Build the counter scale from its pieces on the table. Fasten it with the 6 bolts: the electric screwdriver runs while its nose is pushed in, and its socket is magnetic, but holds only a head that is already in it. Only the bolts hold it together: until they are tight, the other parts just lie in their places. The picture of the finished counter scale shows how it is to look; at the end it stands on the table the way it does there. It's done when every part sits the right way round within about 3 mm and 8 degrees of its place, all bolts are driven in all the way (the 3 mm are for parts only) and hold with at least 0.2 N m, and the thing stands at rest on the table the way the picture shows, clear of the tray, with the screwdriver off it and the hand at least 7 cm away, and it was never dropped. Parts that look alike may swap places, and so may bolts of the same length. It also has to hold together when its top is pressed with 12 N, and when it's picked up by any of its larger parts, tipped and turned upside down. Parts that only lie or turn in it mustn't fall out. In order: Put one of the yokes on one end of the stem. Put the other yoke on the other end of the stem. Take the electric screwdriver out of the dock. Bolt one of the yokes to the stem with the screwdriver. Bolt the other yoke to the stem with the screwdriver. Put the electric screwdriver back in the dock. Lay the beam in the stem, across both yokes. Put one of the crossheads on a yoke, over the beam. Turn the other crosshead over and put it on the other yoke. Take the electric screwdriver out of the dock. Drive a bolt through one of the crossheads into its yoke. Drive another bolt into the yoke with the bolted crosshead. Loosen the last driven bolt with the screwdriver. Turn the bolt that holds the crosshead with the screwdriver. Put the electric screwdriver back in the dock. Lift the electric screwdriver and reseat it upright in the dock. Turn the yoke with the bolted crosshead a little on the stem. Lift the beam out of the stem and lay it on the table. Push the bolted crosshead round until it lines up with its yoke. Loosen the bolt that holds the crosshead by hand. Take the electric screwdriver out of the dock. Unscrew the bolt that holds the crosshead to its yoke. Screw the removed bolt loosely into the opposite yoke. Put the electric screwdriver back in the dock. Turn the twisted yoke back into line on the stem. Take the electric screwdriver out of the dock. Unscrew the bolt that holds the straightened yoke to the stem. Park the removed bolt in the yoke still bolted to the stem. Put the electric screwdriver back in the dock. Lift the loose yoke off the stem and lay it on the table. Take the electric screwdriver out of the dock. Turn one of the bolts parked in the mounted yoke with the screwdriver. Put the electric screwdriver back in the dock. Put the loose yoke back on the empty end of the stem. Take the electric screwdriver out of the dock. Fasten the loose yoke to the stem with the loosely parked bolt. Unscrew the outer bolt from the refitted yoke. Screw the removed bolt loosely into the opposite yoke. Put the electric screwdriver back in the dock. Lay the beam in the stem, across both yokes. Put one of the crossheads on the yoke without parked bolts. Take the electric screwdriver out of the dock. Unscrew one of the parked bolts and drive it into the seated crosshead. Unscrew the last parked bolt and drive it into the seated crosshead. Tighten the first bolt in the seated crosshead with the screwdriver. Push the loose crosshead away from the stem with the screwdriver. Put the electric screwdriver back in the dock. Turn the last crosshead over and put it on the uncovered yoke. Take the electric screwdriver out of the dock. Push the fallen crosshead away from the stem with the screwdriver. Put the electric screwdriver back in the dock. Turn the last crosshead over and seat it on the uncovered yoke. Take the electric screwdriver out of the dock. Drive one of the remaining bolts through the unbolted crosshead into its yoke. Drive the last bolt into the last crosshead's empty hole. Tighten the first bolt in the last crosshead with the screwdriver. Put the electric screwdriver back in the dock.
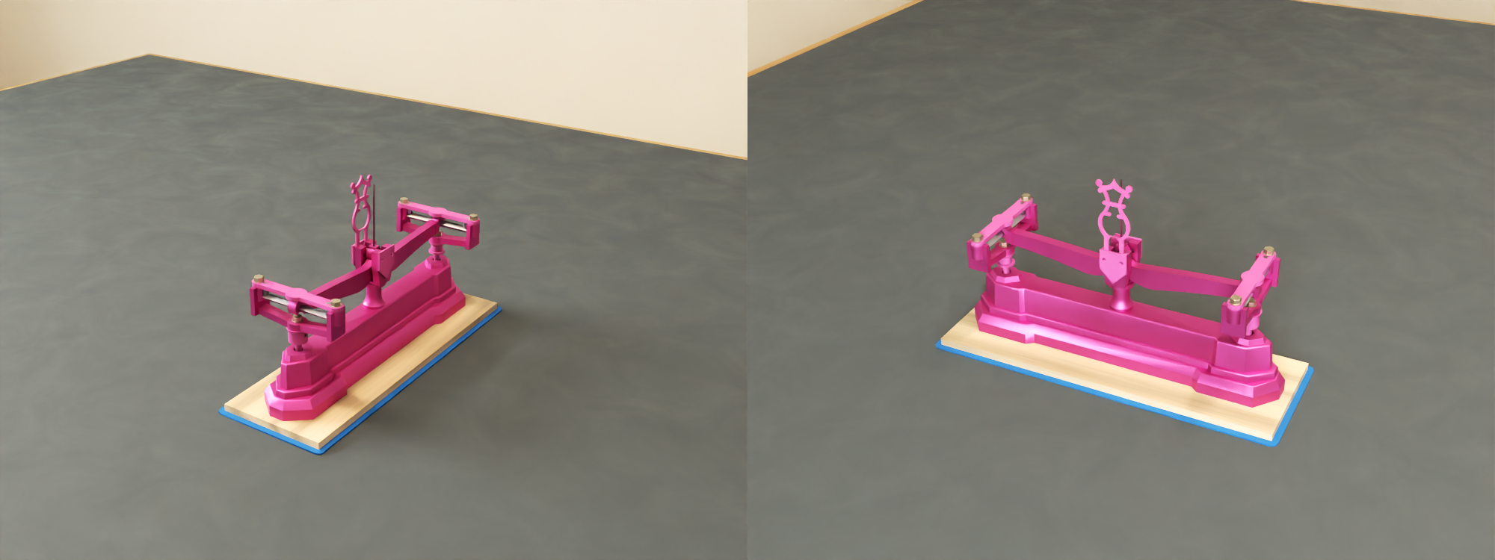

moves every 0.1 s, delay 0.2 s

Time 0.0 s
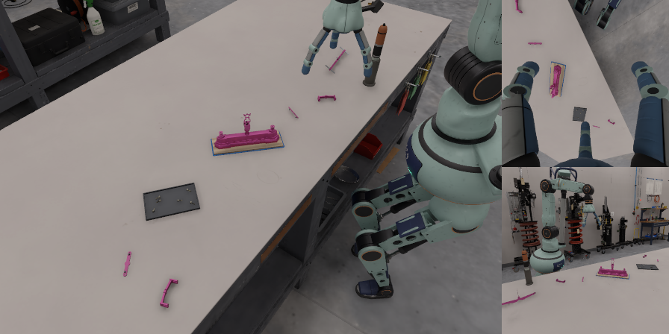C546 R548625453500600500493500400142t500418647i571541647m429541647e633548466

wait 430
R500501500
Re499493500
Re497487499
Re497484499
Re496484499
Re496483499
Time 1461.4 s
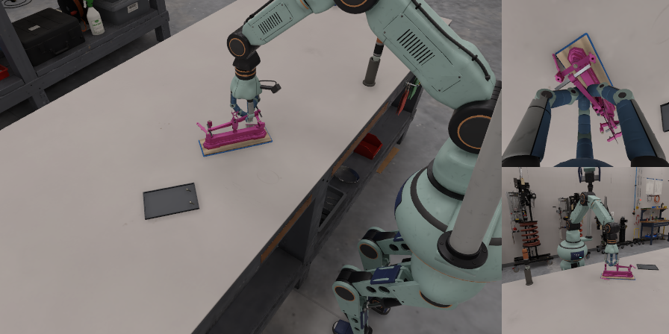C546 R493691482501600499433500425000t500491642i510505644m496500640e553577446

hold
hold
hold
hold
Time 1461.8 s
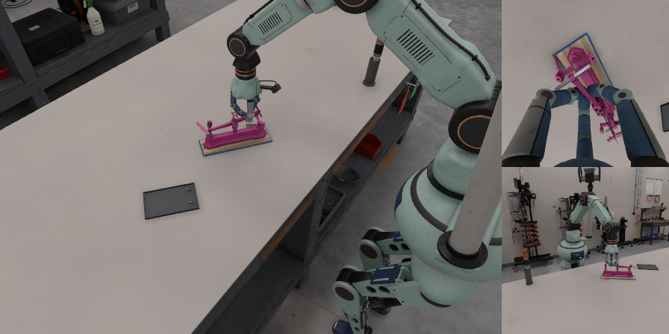C546 R493691482501600499433500425000t500491642i510505644m496500640e553577446

hold
hold
hold
hold
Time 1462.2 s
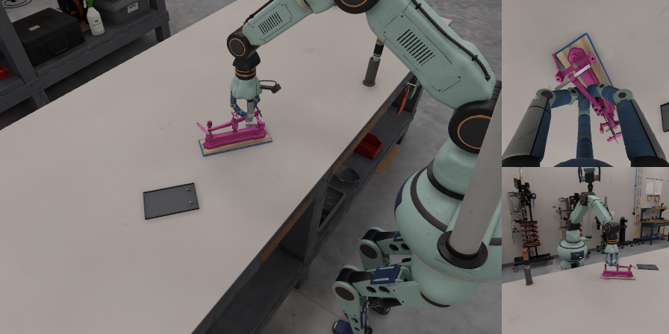C546 R493691482501600499433500425000t500491642i510505644m496500640e553577446

hold
hold
hold
hold
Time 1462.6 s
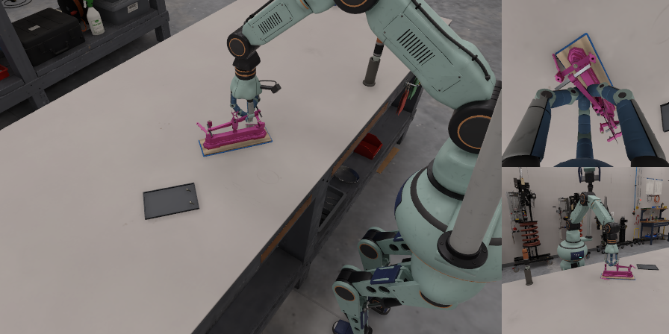C546 R493691482501600499433500425000t500491642i510505644m496500640e553577446

hold
hold
hold
hold
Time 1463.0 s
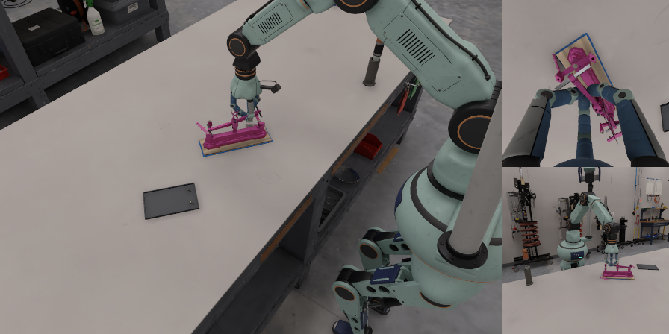C546 R493691482501600499433500425000t500491642i510505644m496500640e553577446

hold
hold
hold
hold
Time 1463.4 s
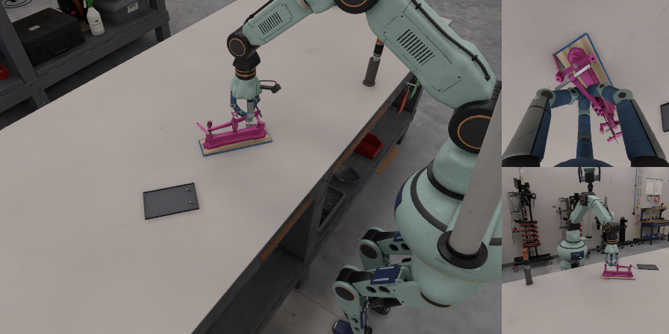C546 R493691482501600499433500425000t500491642i510505644m496500640e553577446

hold
hold
hold
hold
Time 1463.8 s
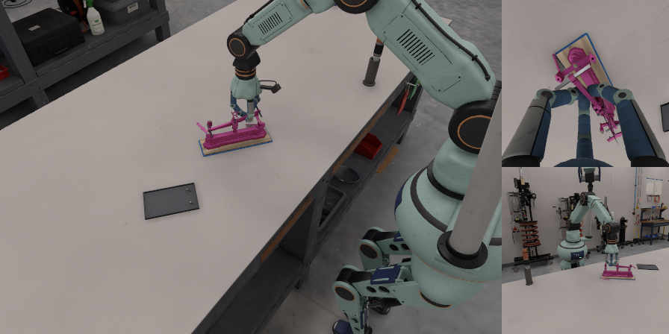C546 R493691482501600499433500425000t500491642i510505644m496500640e553577446

hold
hold
hold
hold
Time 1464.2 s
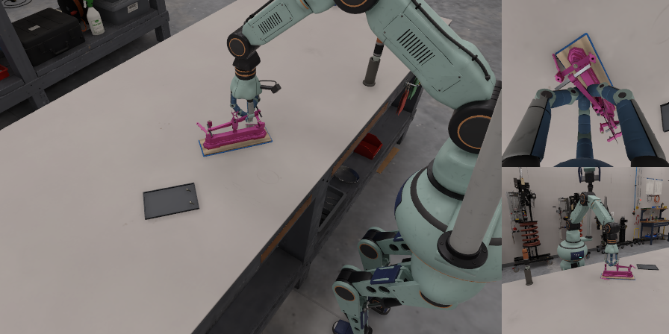C546 R493691482501600499433500425000t500491642i510505644m496500640e553577446

hold
hold
hold
hold
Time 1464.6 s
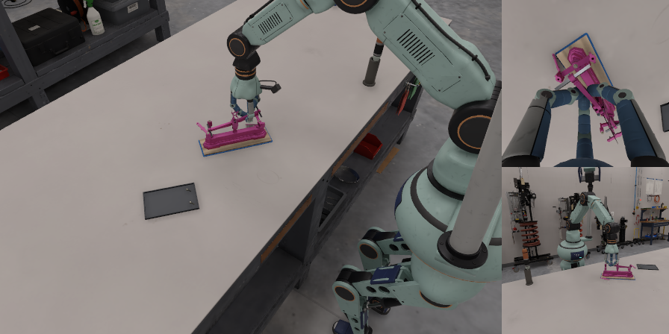C546 R493691482501600499433500425000t500491642i510505644m496500640e553577446

hold
hold
hold
hold
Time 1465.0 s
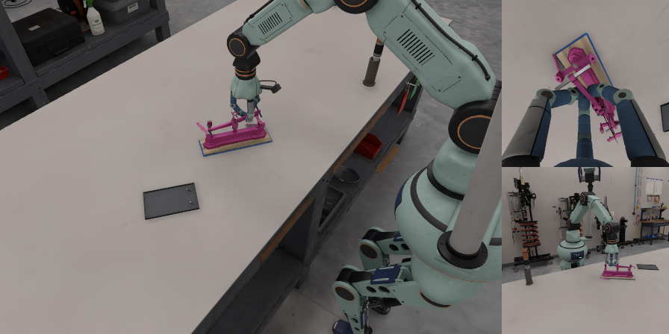C546 R493691482501600499433500425000t500491642i510505644m496500640e553577446

hold
hold
hold
hold
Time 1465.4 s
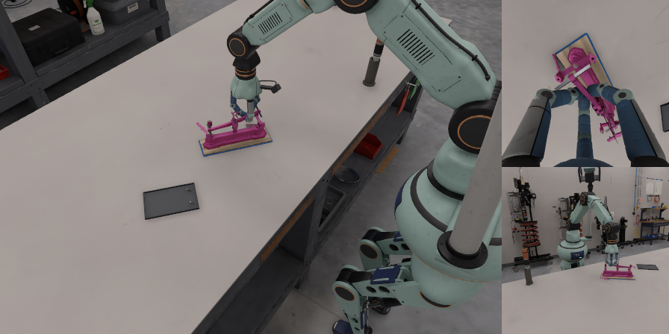C546 R493691482501600499433500425000t500491642i510505644m496500640e553577446

hold
hold
hold
hold
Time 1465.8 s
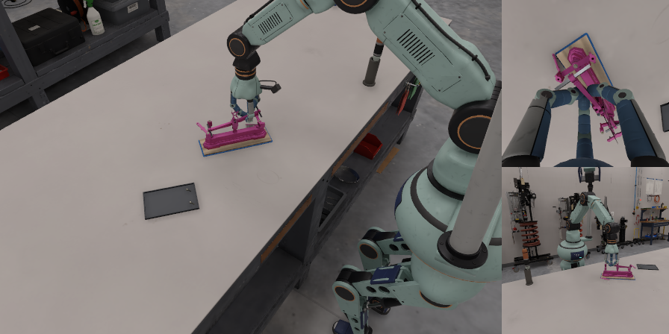C546 R493691482501600499433500425000t500491642i510505644m496500640e553577446

hold
hold
hold
hold
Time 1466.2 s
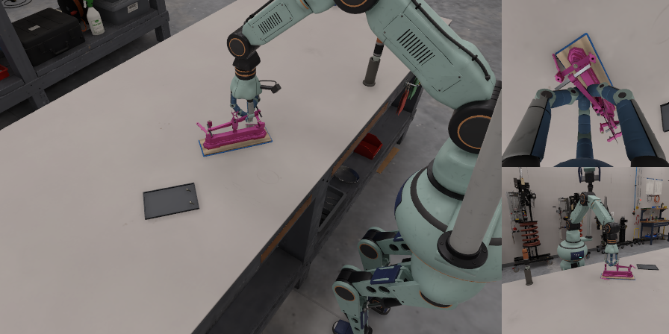C546 R493691482501600499433500425000t500491642i510505644m496500640e553577446

hold
hold
hold
hold
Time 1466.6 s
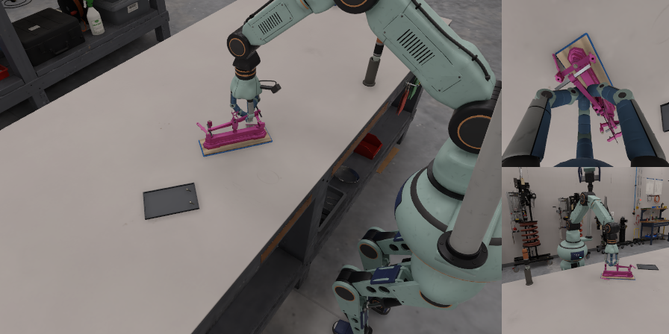C546 R493691482501600499433500425000t500491642i510505644m496500640e553577446

hold
hold
hold
hold
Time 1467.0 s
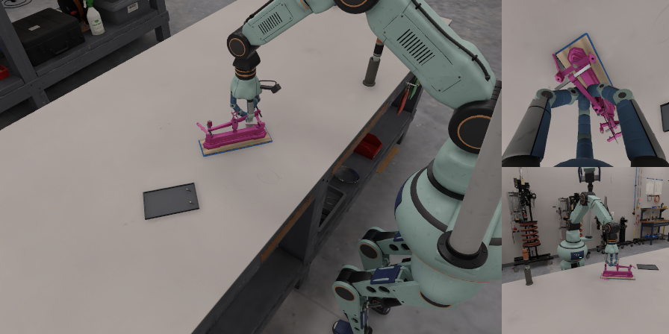C546 R493691482501600499433500425000t500491642i510505644m496500640e553577446

hold
hold
hold
hold
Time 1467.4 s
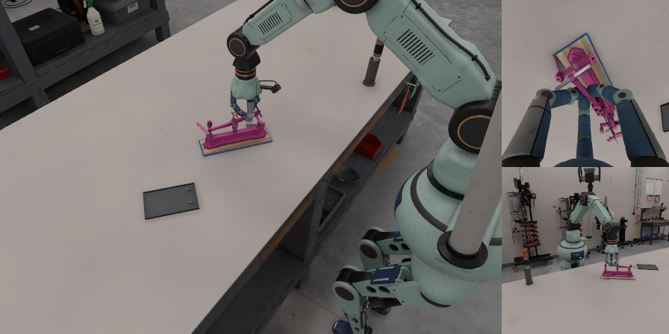C546 R493691482501600499433500425000t500491642i510505644m496500640e553577446

hold
hold
hold
hold
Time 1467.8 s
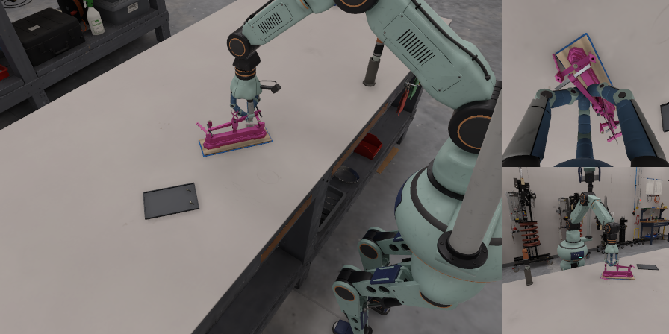C546 R493691482501600499433500425000t500491642i510505644m496500640e553577446

hold
hold
hold
hold
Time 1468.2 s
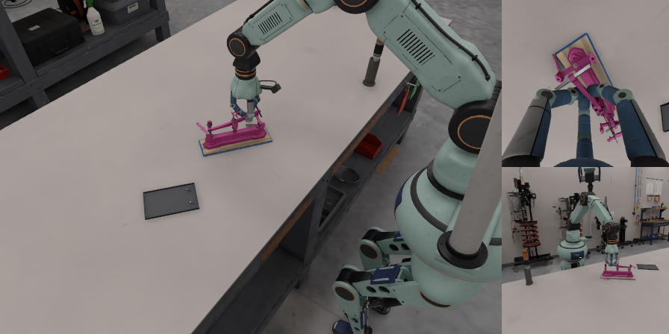C546 R493691482501600499433500425000t500491642i510505644m496500640e553577446

hold
hold
hold
hold
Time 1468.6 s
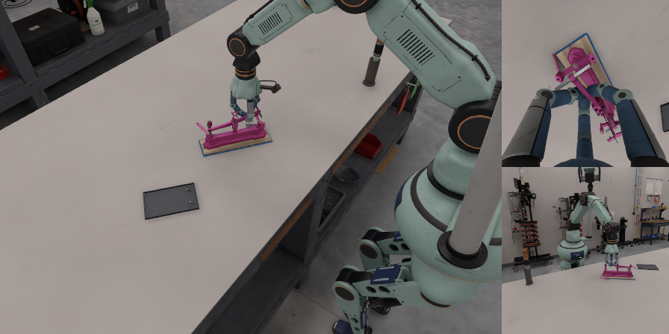C546 R493691482501600499433500425000t500491642i510505644m496500640e553577446

hold
hold
hold
hold
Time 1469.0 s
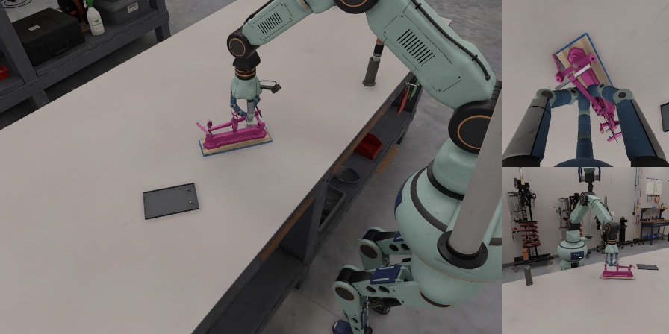C546 R493691482501600499433500425000t500491642i510505644m496500640e553577446

hold
hold
hold
hold
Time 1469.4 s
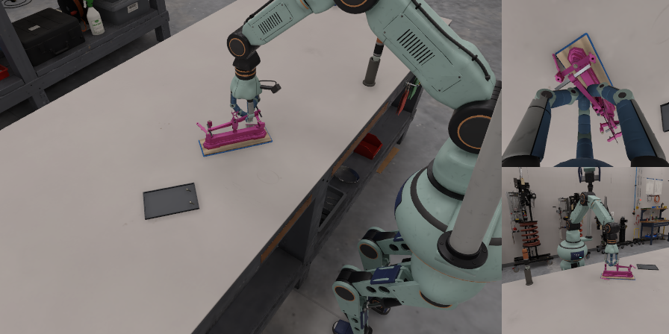C546 R493691482501600499433500425000t500491642i510505644m496500640e553577446

hold
hold
hold
hold
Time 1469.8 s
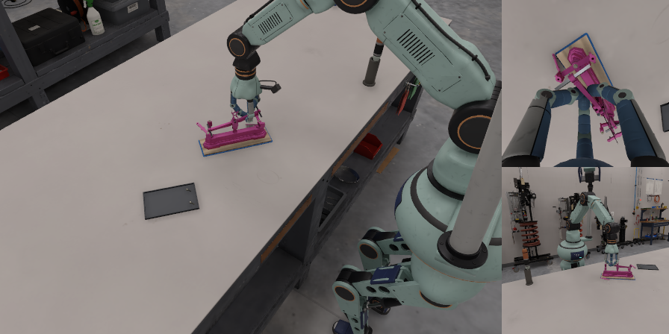C546 R493691482501600499433500425000t500491642i510505644m496500640e553577446

hold
hold
hold
hold
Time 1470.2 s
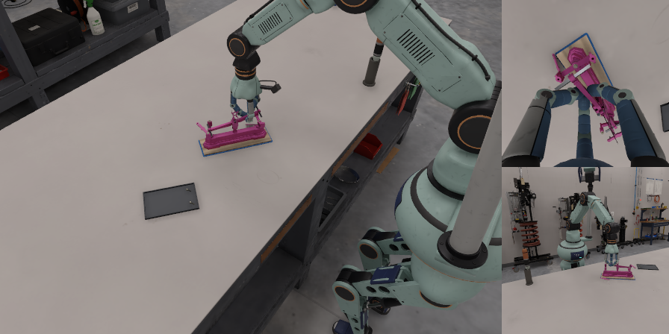C546 R493691482501600499433500425000t500491642i510505644m496500640e553577446

hold
hold
hold
hold
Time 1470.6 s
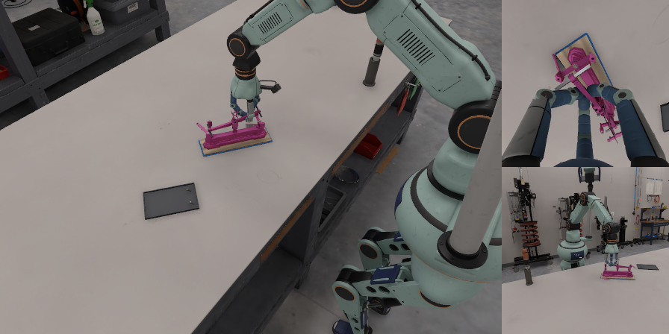C546 R493691482501600499433500425000t500491642i510505644m496500640e553577446

hold
hold
hold
hold
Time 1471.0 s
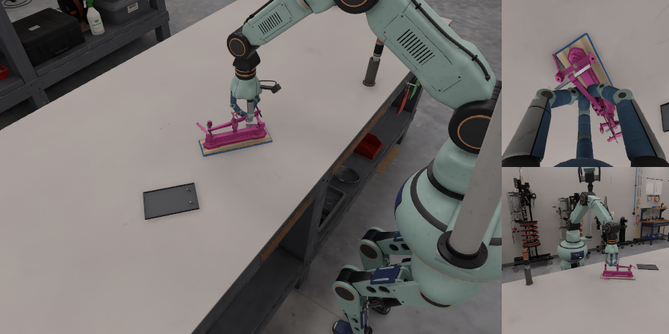C546 R493691482501600499433500425000t500491642i510505644m496500640e553577446

hold
hold
hold
hold
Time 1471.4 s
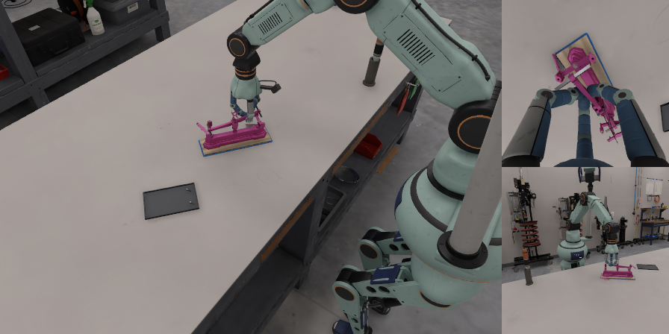C546 R493691482501600499433500425000t500491642i510505644m496500640e553577446

hold
hold
R499500500
R499500501499501500500
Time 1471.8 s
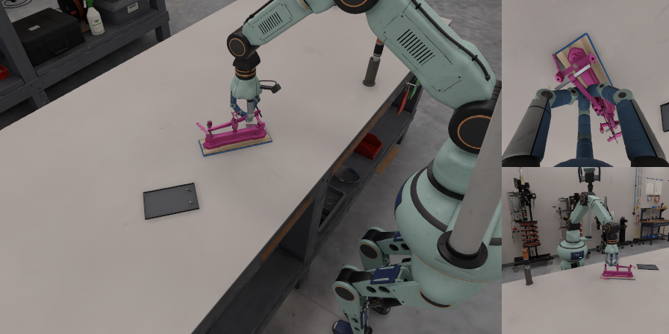C546 R493691482501600499433500425000t500491642i510505644m496500640e553577446

R499500501498501500500
R499500500496501499500
R499501500495501499500
R499501501495501499500
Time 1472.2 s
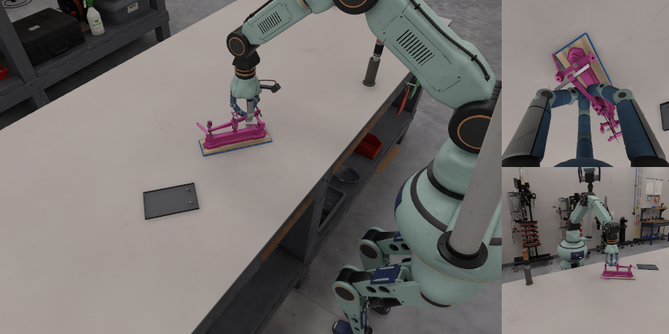C546 R493691482501600497433499426000t500491643i510505644m496500640e553578447

R499501500495501499500
R499500500495501499500m523489480
R500501500495502498500
R500501500495502498500
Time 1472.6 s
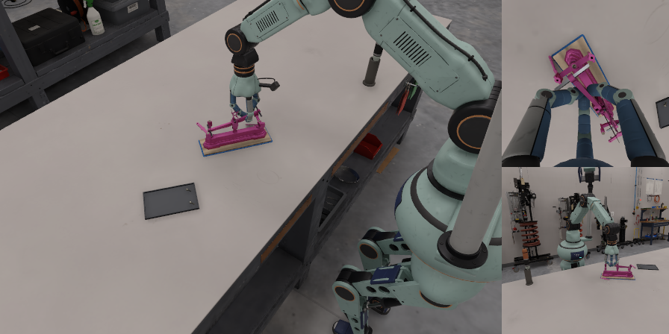C546 R493692482503599489432494427000t500491643i511505644m496500640e552581450

R499500500496501499500
R500500500497501499500
R501500500497501499500
hold
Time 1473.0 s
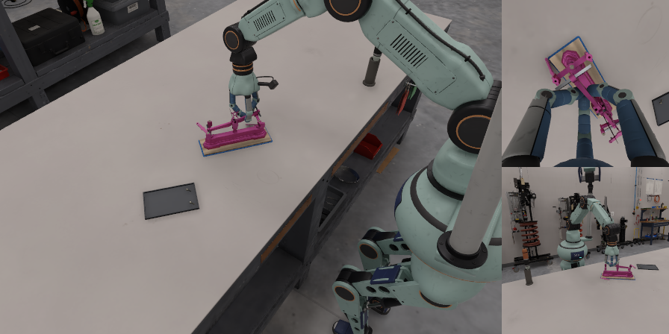C546 R493692482505598483430492429000t500491642i510506644m496500640e551584451

hold
hold
hold
R500500500
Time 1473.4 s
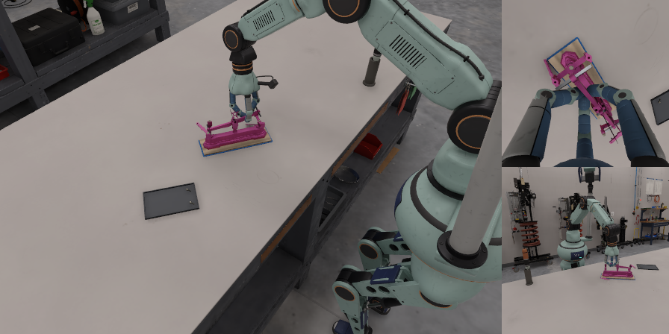C546 R493692482506598482430491429000t500491642i510506644m496500640e551585452

hold
hold
hold
hold
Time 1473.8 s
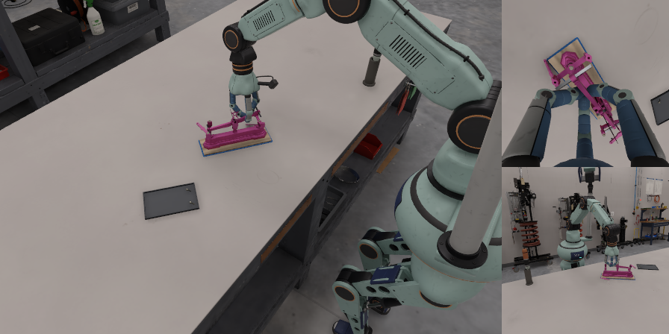C546 R493692482506598482430491429000t500491642i510506644m496500640e551585452

hold
hold
hold
hold
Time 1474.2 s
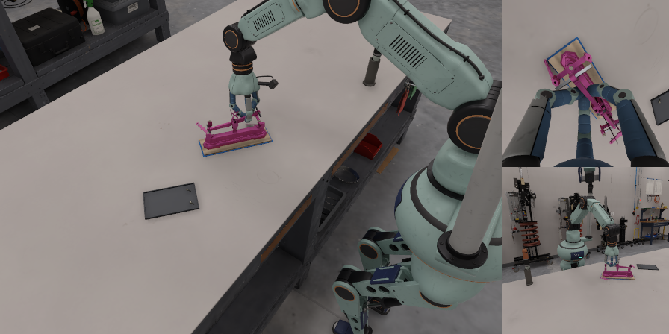C546 R493692482506598482430491429000t500491642i510506644m496500640e551585452

hold
hold
hold
hold
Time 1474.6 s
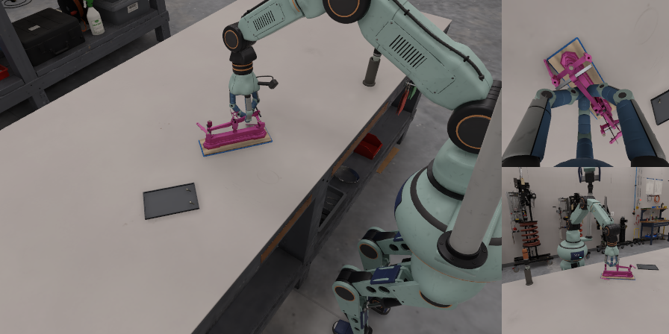C546 R493692482506598482430491429000t500491642i510506644m496500640e551585452

hold
hold
hold
hold
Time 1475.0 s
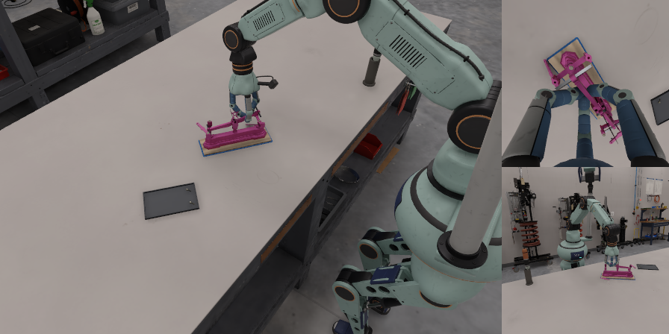C546 R493692482506598482430491429000t500491642i510506644m496500640e551585452

hold
hold
hold
hold
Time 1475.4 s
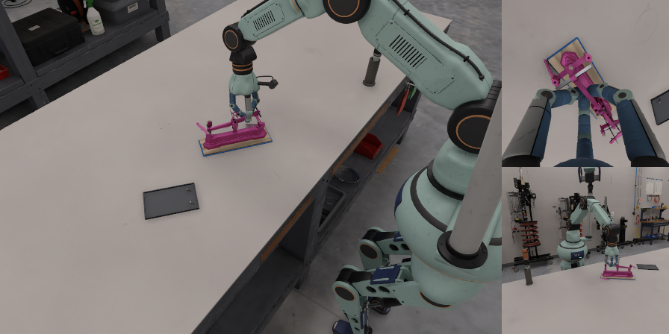C546 R493692482506598482430491429000t500491642i510506644m496500640e551585452

hold
hold
hold
hold
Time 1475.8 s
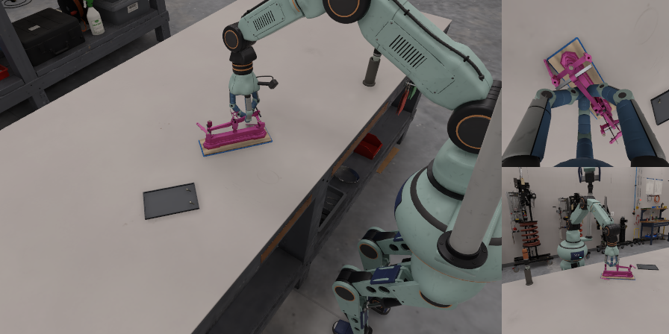C546 R493692482506598482430491429000t500491642i510506644m496500640e551585452

hold
hold
hold
hold
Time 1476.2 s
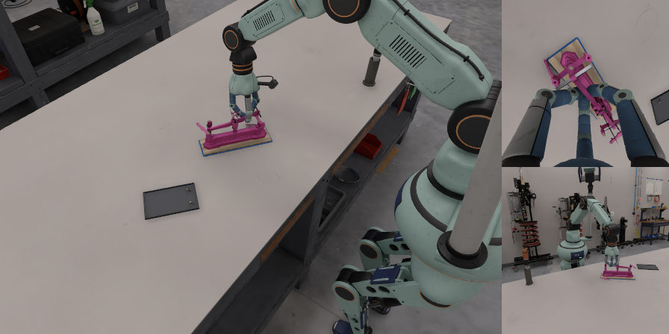C546 R493692482506598482430491429000t500491642i510506644m496500640e551585452

hold
hold
hold
hold
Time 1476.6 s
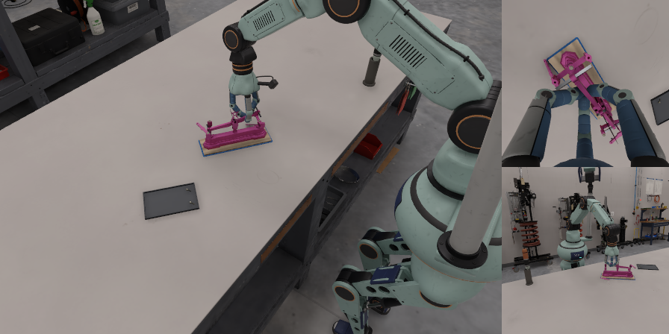C546 R493692482506598482430491429000t500491642i510506644m496500640e551585452

hold
hold
hold
hold
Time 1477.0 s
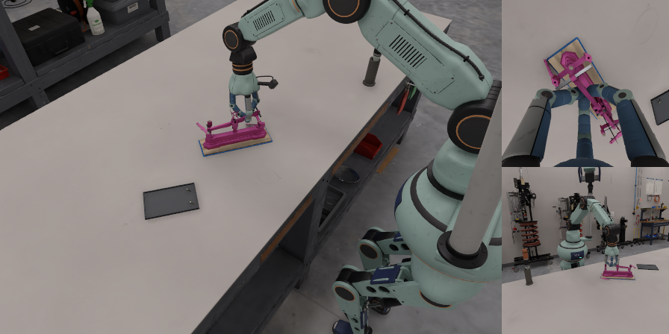C546 R493692482506598482430491429000t500491642i510506644m496500640e551585452

hold
hold
hold
hold
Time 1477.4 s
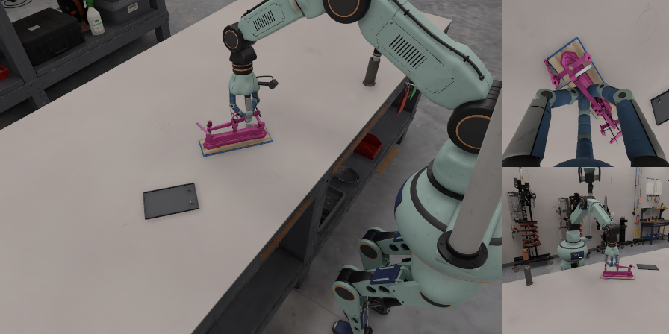C546 R493692482506598482430491429000t500491642i510506644m496500640e551585452

hold
hold
hold
hold
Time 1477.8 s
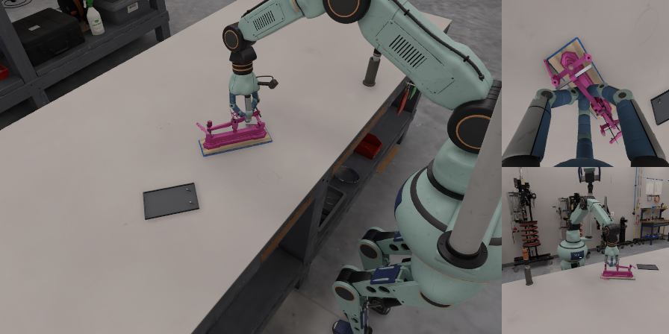C546 R493692482506598482430491429000t500491642i510506644m496500640e551585452

hold
hold
hold
hold
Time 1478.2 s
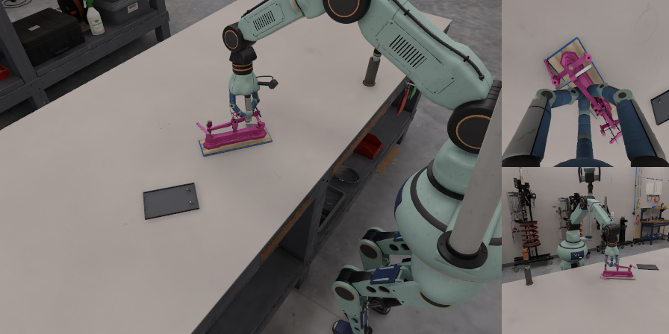C546 R493692482506598482430491429000t500491642i510506644m496500640e551585452

hold
R500499500500500501500
R500499501499500502500
R500499501499500502500
